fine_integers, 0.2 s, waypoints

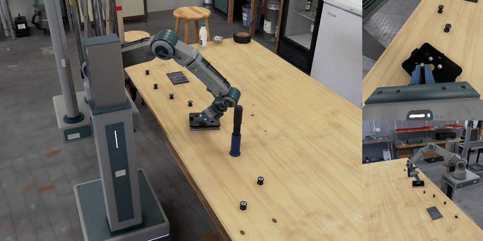R -179 -420 51, 60 29 -74, 46 -89 2, 11. Base. Camera -1564 210 1006, 79 -30 -54, -36 -93 -1
-17858,-41986,5147,-27172,-6761,-10563,1063,0,0,0

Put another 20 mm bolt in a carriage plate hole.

-17973,-42003,5136,-27156,-6756,-10568,0,-5,-7,0
